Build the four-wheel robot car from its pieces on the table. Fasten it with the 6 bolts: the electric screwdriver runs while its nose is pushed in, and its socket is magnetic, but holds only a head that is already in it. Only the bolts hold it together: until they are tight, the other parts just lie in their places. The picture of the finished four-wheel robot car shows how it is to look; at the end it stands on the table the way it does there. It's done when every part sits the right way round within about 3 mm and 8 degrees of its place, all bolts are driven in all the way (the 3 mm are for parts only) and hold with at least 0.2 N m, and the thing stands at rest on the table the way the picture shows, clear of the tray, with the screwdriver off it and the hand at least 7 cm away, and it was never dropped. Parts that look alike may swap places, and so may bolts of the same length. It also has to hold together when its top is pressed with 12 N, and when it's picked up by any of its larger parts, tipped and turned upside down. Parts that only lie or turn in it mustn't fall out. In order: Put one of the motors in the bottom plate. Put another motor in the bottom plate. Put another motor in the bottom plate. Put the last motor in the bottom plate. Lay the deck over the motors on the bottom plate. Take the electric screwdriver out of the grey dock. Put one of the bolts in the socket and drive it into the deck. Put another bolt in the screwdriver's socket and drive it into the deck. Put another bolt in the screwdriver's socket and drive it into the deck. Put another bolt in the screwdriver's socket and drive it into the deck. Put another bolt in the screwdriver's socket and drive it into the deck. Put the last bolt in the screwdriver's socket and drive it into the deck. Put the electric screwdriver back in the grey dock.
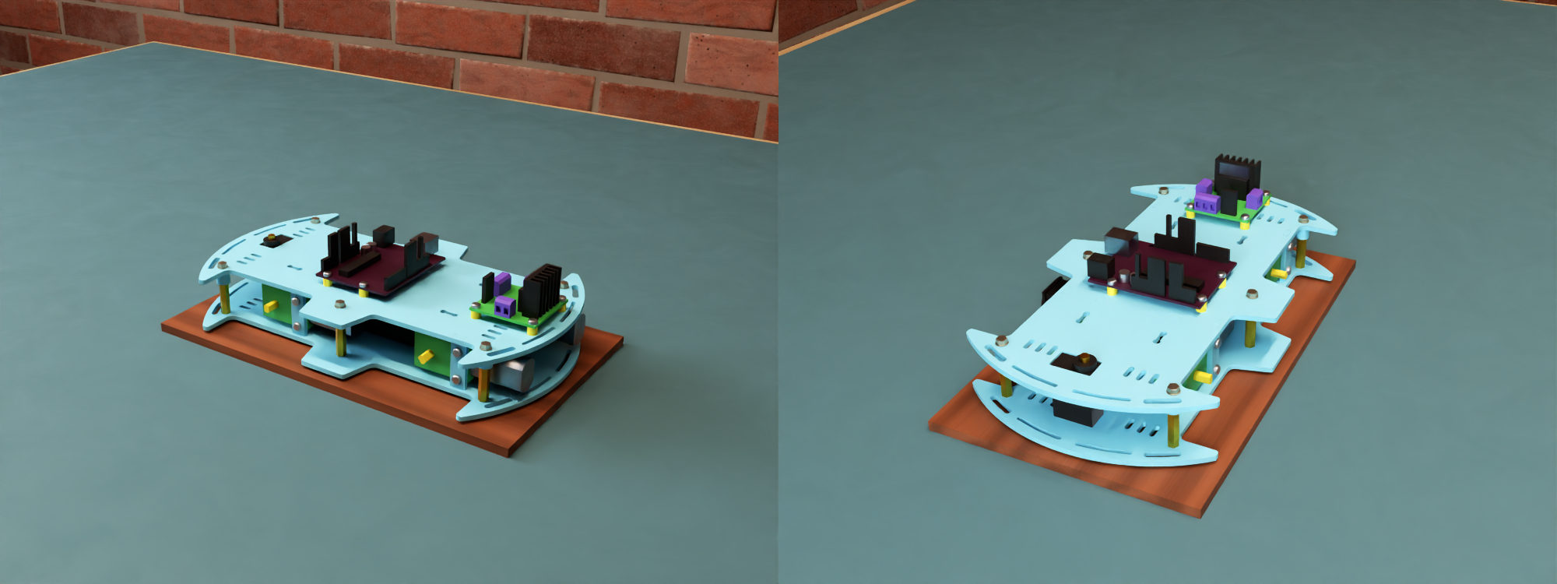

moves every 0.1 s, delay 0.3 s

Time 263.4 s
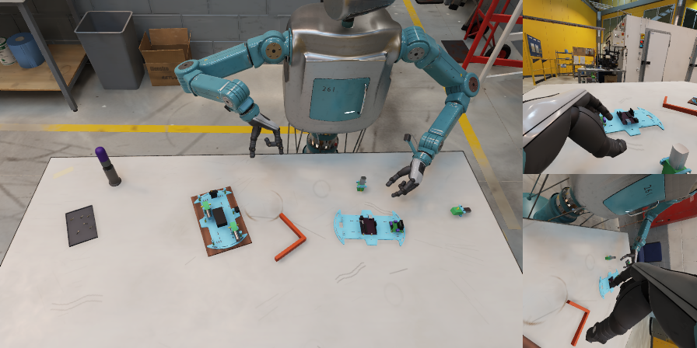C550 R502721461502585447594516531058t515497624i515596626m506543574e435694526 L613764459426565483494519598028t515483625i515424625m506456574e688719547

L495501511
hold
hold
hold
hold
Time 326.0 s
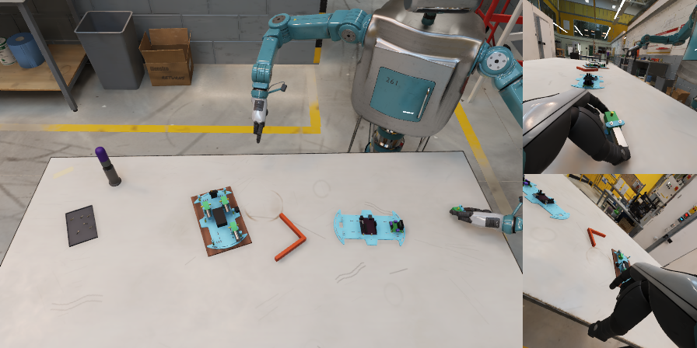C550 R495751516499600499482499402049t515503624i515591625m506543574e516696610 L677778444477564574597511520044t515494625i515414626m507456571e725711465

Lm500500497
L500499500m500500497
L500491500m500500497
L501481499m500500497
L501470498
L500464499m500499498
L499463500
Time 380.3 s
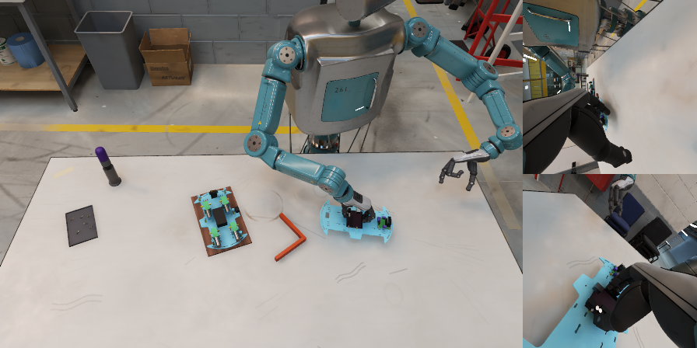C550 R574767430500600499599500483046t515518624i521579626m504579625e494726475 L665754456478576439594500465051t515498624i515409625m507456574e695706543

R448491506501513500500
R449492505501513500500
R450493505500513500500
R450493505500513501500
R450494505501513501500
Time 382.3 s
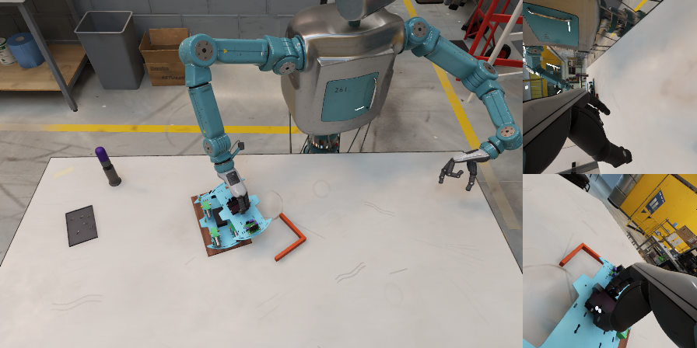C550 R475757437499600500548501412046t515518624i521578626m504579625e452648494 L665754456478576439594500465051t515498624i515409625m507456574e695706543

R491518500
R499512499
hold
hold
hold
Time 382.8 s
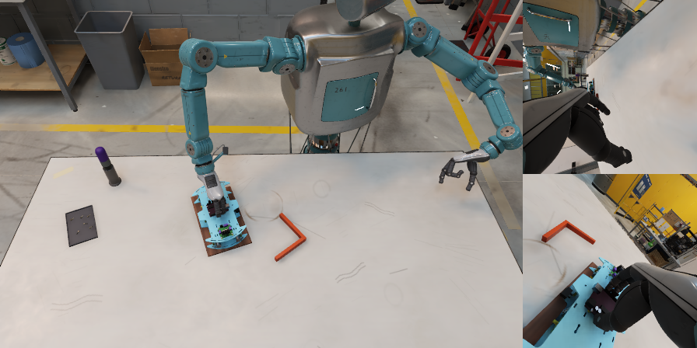C550 R460764437500600501535501406046t515518624i521578626m504579625e451653493 L665754456478576439594500465051t515498624i515409625m507456574e695706543

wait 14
Rm501496499
hold
hold
hold
hold
hold
hold
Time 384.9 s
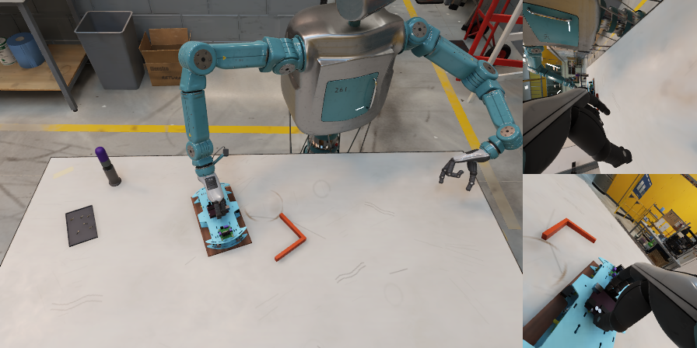C550 R460765437499600501535501406046t515518624i521578626m505579625e450654493 L665754456478576439594500465051t515498624i515409625m507456574e695706543

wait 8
Rt502512498
hold
hold
hold
Ri499491499
Rt500513498
hold
hold
hold
hold
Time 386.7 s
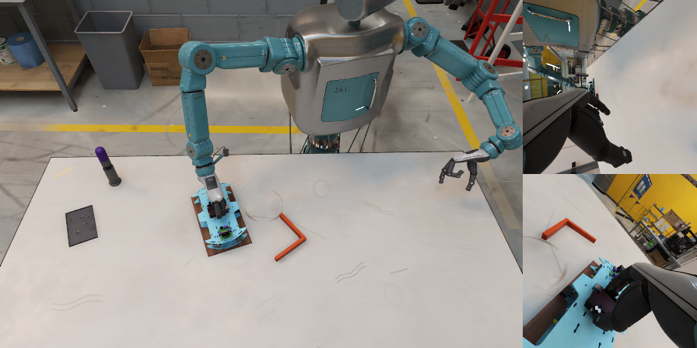C550 R460765437499600501535501406046t516518624i521578626m505579625e450654493 L665754456478576439594500465051t515498624i515409625m507456574e695706543

hold
hold
hold
hold
Rt501512498
hold
hold
hold
hold
Rm499496499
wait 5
Rt500513498
hold
hold
Rt500512498
Ri500492499
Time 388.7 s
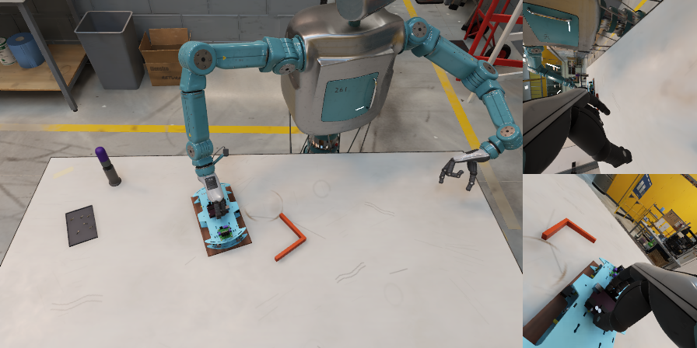C550 R460765437499600501535501406046t515518624i521578626m504579625e450654493 L665754456478576439594500465051t515498624i515409625m507456574e695706543

hold
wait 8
R500500500499500500500e500500501
R500499501497500503500t501511498e495503509
R502499503495499505500i500493499m501497499e494502512
R503500503496499505500t500510498e496501507
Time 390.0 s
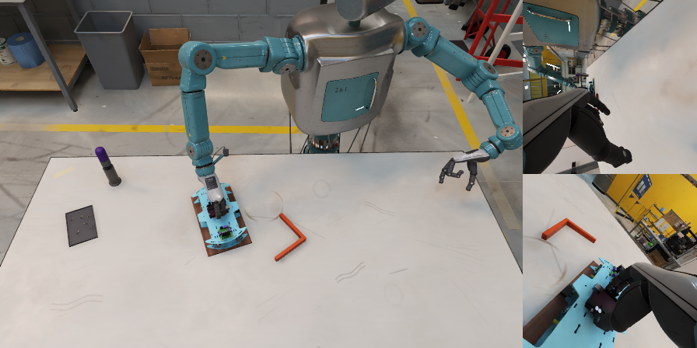C550 R460765437499600500535501406046t515518624i521578626m504579625e450654493 L665754456478576439594500465051t515498624i515409625m507456574e695706543

R501503502m501497500
R500502500m500497500
R499502501t501510499
R500501501499500501500
R500501501
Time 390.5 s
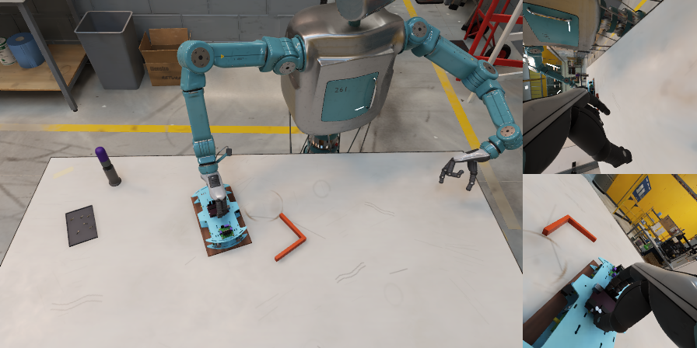C550 R460765438493600495535498407046t515517624i521578625m504579625e448655496 L665754456478576439594500465051t515498624i515409625m507456574e695706543

hold
Ri500494500
R500500499
R501500498
hold
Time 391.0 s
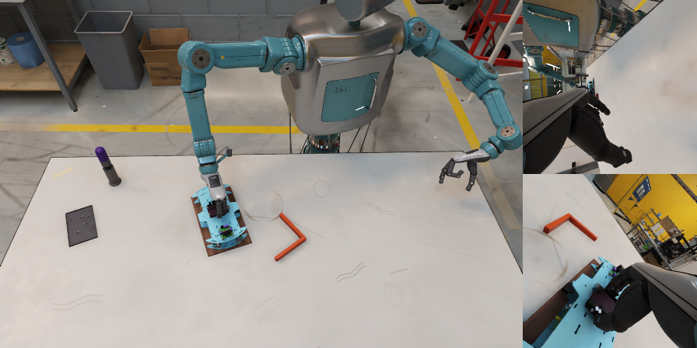C550 R460766438492600494536497407046t515517624i521578625m504579625e448655496 L665754456478576439594500465051t515498624i515409625m507456574e695706543

R501500499i499493499
R500500500
R500501502501501500500
hold
hold
R500501500t502510499
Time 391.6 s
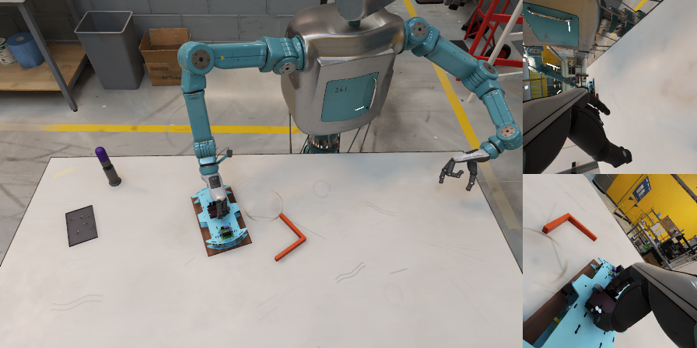C550 R460766438493600494535497407046t515518624i521579626m504579625e448656495 L665754456478576439594500465051t515498624i515409625m507456574e695706543

R500501500501500500500
hold
R500500499500500500500
R499500499499500500500t500510498
hold
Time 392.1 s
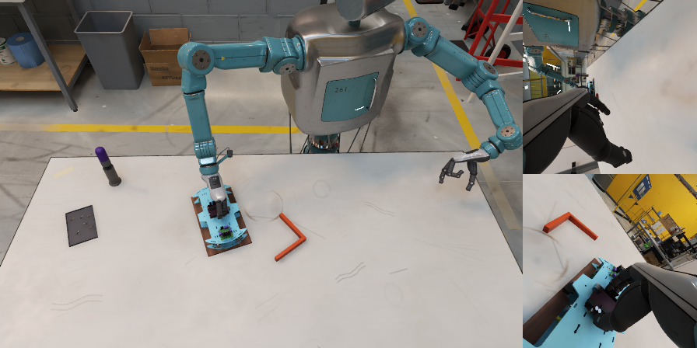C550 R460767438492600496535499406046t515518624i521578626m504579625e449656495 L665754456478576439594500465051t515498624i515409625m507456574e695706543

R500500500
R502500500
Rt501510499i500494499
hold
R500500500
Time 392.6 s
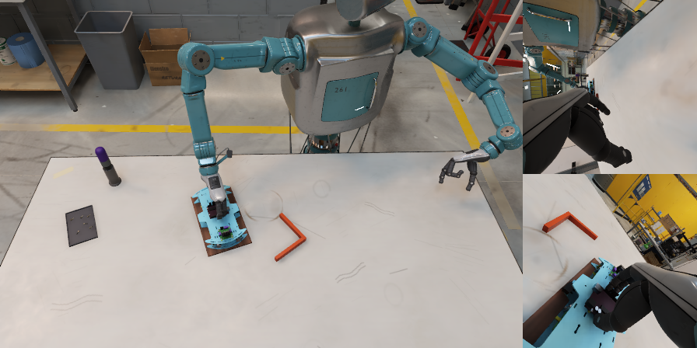C550 R460767438492600495535498406046t515517624i521578626m504579625e448656495 L665754456478576439594500465051t515498624i515409625m507456574e695706543

R499500500
R498501500
hold
R500500500
R501501500
R502501500
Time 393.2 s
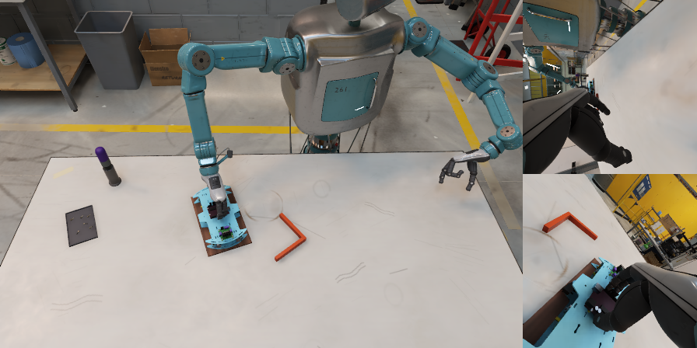C550 R460767438492600495535498406046t515517624i521579625m504579625e448656495 L665754456478576439594500465051t515498624i515409625m507456574e695706543

hold
R500501500
R498500500
R497500500
hold
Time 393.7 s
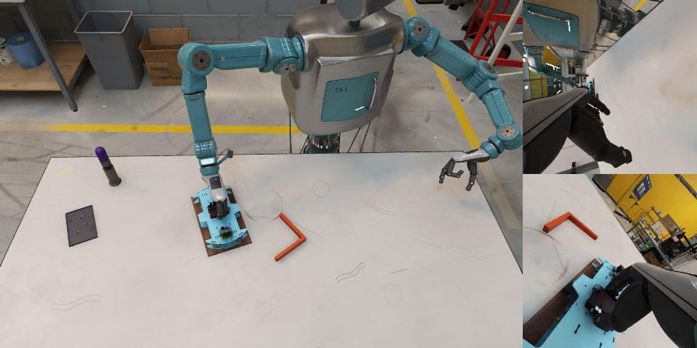C550 R460767438492600495535498406046t515517624i521578625m504579625e449656495 L665754456478576439594500465051t515498624i515409625m507456574e695706543

R500500500
R501500501
R501500501
R501500501
R500500500
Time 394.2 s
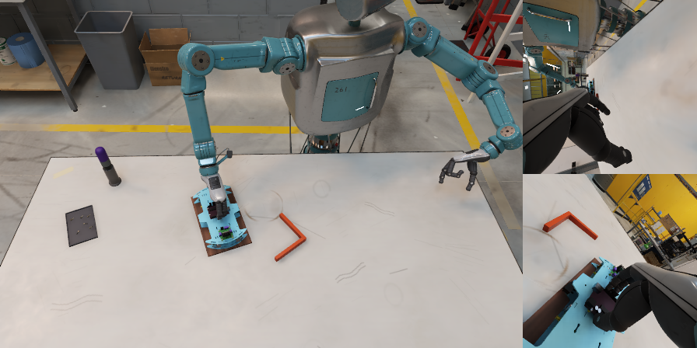C550 R460767438492600496535498406046t516518624i521579625m504579625e448656495 L665754456478576439594500465051t515498624i515409625m507456574e695706543

R499500499
R498500498
hold
R500500499t500510498
R500501500
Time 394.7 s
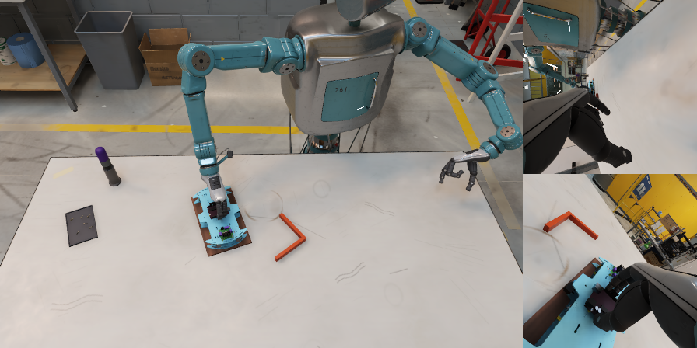C550 R460768438492600496535498406046t515518624i521579625m504579625e448657495 L665754456478576439594500465051t515498624i515409625m507456574e695706543

hold
R500500501
hold
R500500500
hold
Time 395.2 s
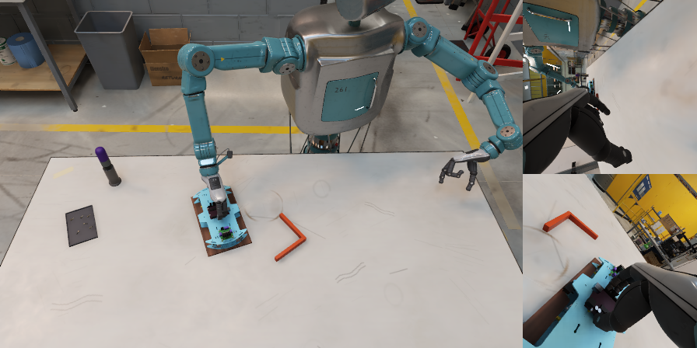C550 R460768438492600495535498406046t516518624i521579625m504579625e448657495 L665754456478576439594500465051t515498624i515409625m507456574e695706543

hold
hold
hold
hold
hold
Rt500509499
hold
hold
hold
hold
hold
hold
Rm500497499
hold
hold
hold
hold
hold
hold
hold
hold
hold
hold
hold
hold
hold
hold
Rt499510499
hold
hold
hold
hold
hold
hold
hold
hold
Rt500510498
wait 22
Rt501510499
hold
hold
hold
hold
hold
hold
hold
hold
hold
Rt500510499
hold
R500499500
Rt500506499i500496500m500498500
Rt500501500i500499500m500499500
Rt500499500i500501500m500501500
Rt500499500i500501500m500501500
Rt500498500i500502500m500502500
Rt500497500i500503500m500503500
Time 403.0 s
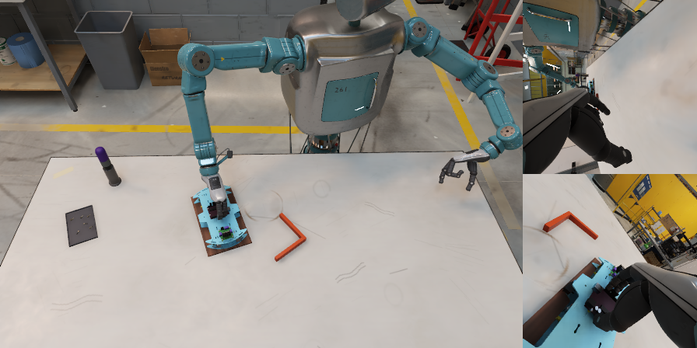C550 R460768438492600496535498406047t515517624i521579626m504580625e448656495 L665754456478576439594500465051t515498624i515409625m507456574e695706543

Rt500491500i500507500m500508500
Rt500491500i500507500
hold
Rt500496500
R500498500
R499491500
R500482500
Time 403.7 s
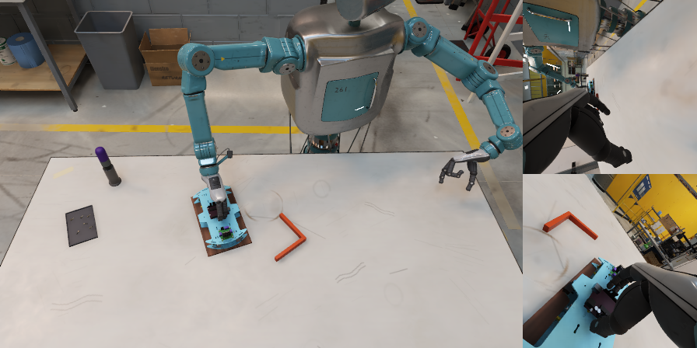C550 R460767438492600495535498406064t515508625i521587626m504588625e448656495 L665754456478576439594500465051t515498624i515409625m507456574e695706543

R500472500
R501466500e502477517
R501465500e500479523
R501471501e501483519
R500484501
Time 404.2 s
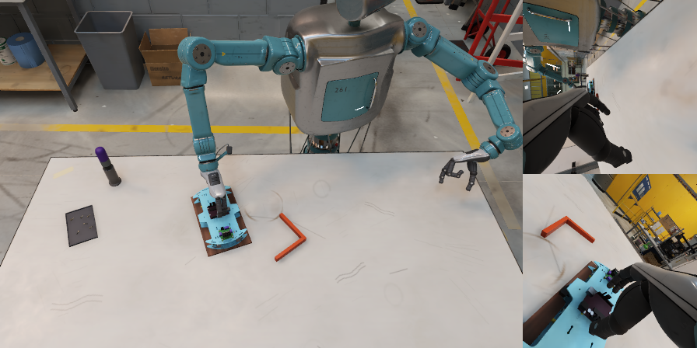C550 R460762438492600495535498406068t515505625i521588626m504588625e450650497 L665754456478576439594500465051t515498624i515409625m507456574e695706543

hold
hold
hold
hold
hold
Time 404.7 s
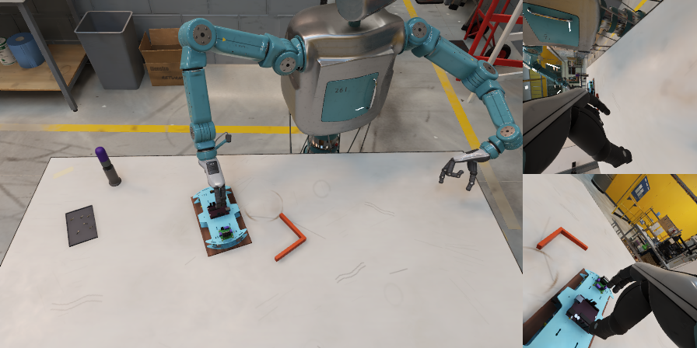C550 R460749438492600495535498406068t515505625i521588626m504588625e450643504 L665754456478576439594500465051t515498624i515409625m507456574e696706543

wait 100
R500497500
R499488499
R499477499
R501468499
R502464499
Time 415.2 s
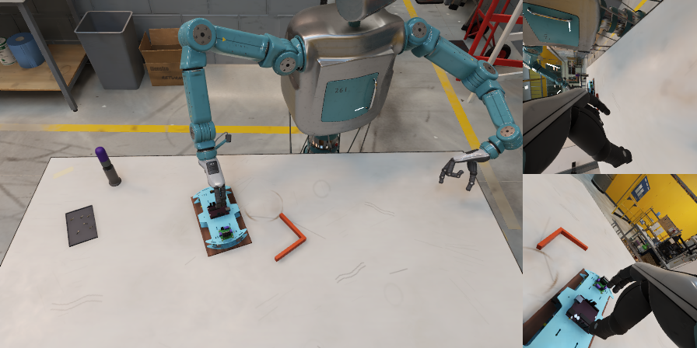C550 R460748438492600495535498406068t515505625i521588626m504588625e450643504 L665754456478576439594500465051t515498624i515409625m507456574e696706543

R501465500
R500469500e527474497
R500475500e518482503
R499481500e511488505
R499490500
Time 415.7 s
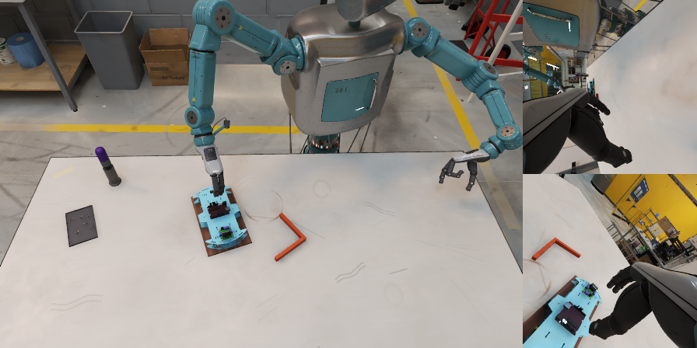C550 R460731438492600495535498406068t515505625i521588626m504588625e465625499 L665754456478576439594500465051t515498624i515409625m507456574e696706543

hold
hold
hold
hold
B500497497
B499490492
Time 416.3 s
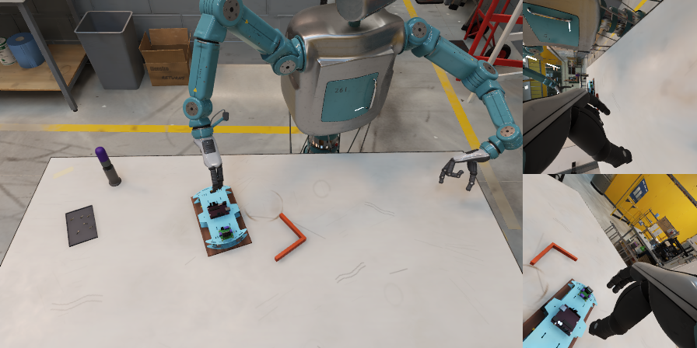C550 R460724438493600496535498406068t515505625i521588626m504588625e470620501 L665754456478576439594500465051t515498624i515409625m507456574e696706543

B497482486
B496474480
B495467474
B494461469
B492455464
B491449459
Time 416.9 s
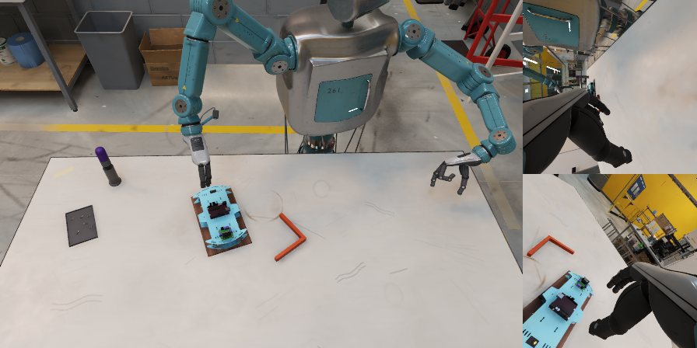C550 R451724440492600496532499405068t515505625i521588626m504588625e461620504 L656754453476576440593500462051t515498624i515409625m507456574e688706537

B491445455
B490441452
B489437449
B488434447
B487432445
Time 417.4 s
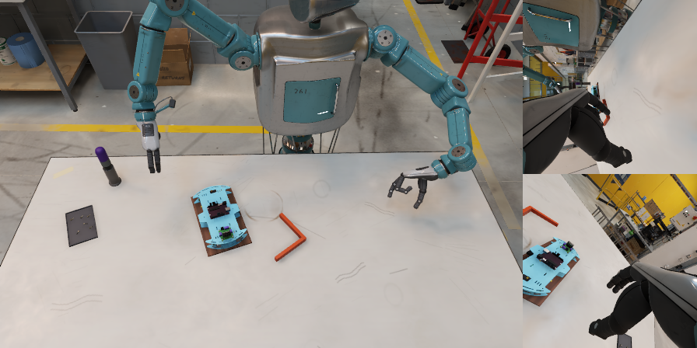C550 R406724457492600497517498401068t515505625i521588626m504588625e427620517 L611754438467576444586500449051t515498624i515409625m507456574e657706517

B487431444
B487431444
B487431445
B488432446
B489435447
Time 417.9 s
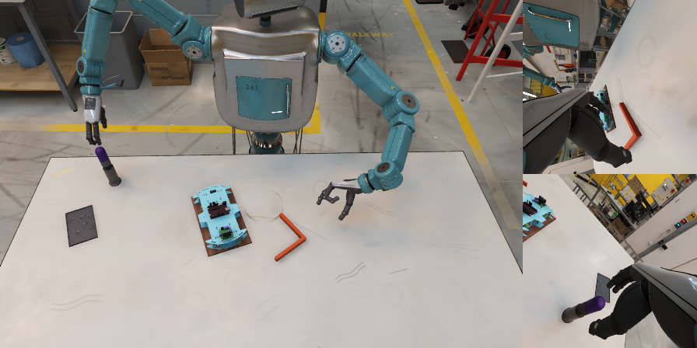C550 R356724485492600499499498400068t515505625i521588626m504588625e384620544 L554754429457576451575500434051t515498624i515409625m507456574e609706497

B489438449
B489442453
B491446457
B492452461
B493458465
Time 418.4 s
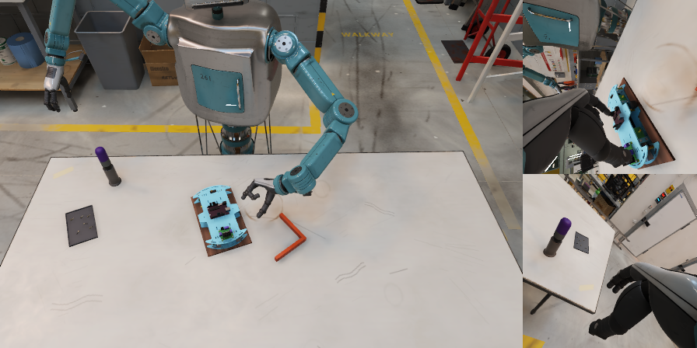C550 R303724533492600500476498403068t515505625i521588626m504588625e347620579 L483754433448576462558500419051t515498624i515409625m507456574e557706487

B494464471
B496470476
B497477482
B498485488
B499492494
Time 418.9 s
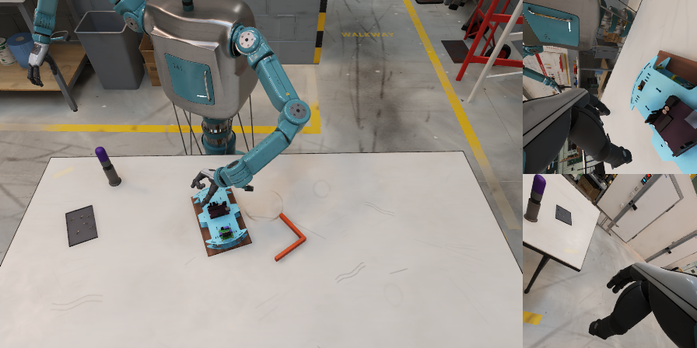C550 R276724568492600501462498407068t515505625i521588626m504588625e326620608 L440754444443576470546500411051t515498624i515409625m507456574e521706487

hold
hold
hold
hold
hold
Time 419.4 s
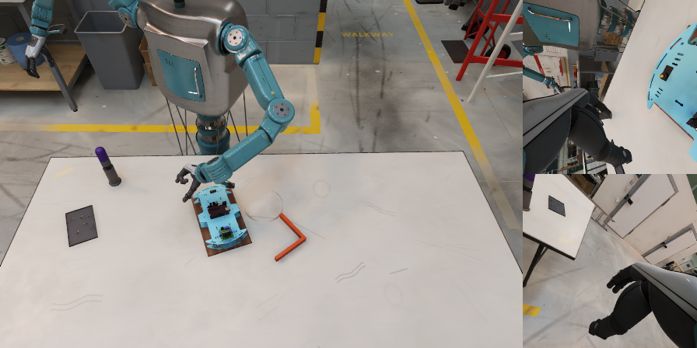C550 R270724579492600502459498409068t515505625i521588626m504588625e321620617 L428754448442576472542500409051t515498624i515409625m507456574e511706488

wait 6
Lt500501500i501498500m499500503
Lt500506500i503493500m499497519
Lt500511500i505492501m498477542
Lt500512499i505491500m498454545
Lt500509498i504492498m499442530
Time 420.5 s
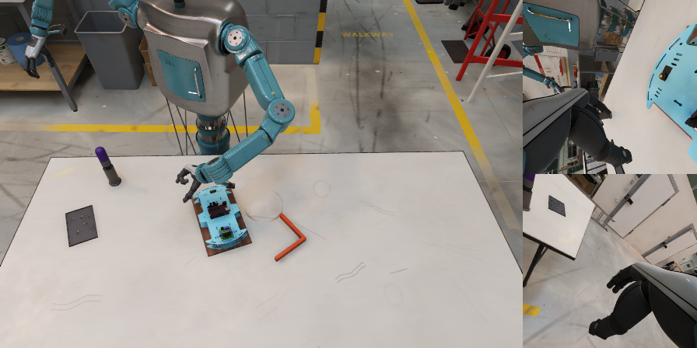C550 R270724579492600502459498409068t515505625i521588626m504588625e321620617 L428754448441576472542500409051t515498624i515408625m506456575e511706488

Lt500504499m500463510
Lm500480500
Li500497499m500492499
hold
hold
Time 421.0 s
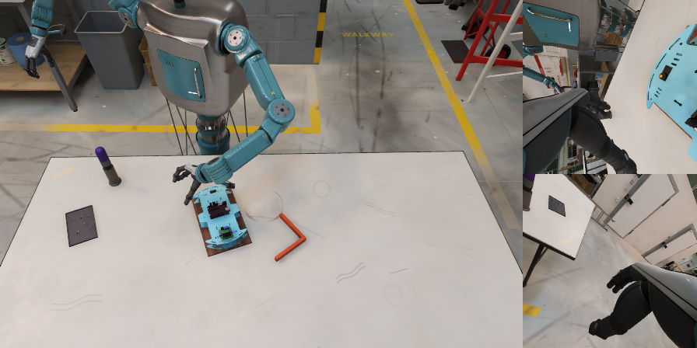C550 R270724579492600502459498409068t515505625i521588626m504588625e321620617 L428754448441576472542500409094t515511623i521397625m504407626e511706488

hold
hold
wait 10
L496492500499498498500
L489480500498496495500
L483469501497495492500
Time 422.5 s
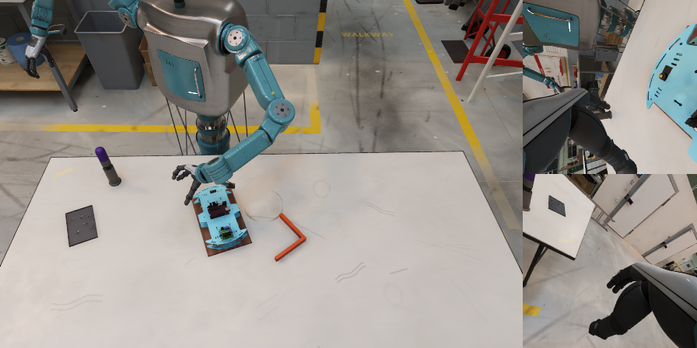C550 R270724579492600502459498409068t515505625i521588626m504588625e321620617 L428754448441576472542500409096t515512623i521396625m504394625e511706488

L480462501497493489500
L477458501497491488500
L475456500496491487500
L475455500496491487500
L475454500496491487500e467471483
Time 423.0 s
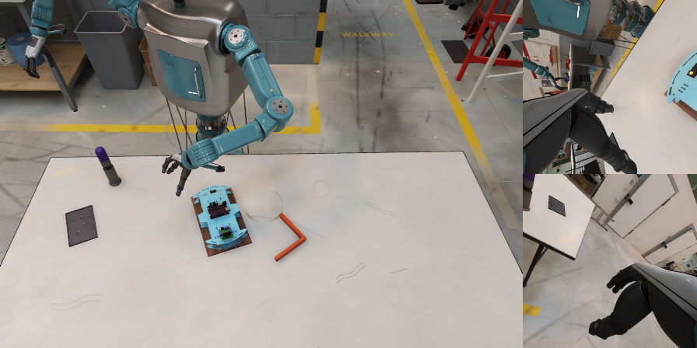C550 R270724579492600502459498409068t515505625i521588626m504588625e321620617 L421740448455582464550490414096t515512623i521396625m504394625e509701484

L474455502495490488500
L473457505494490488500
L471461508492489489500
L469465509489489491500
L469471511487489494500
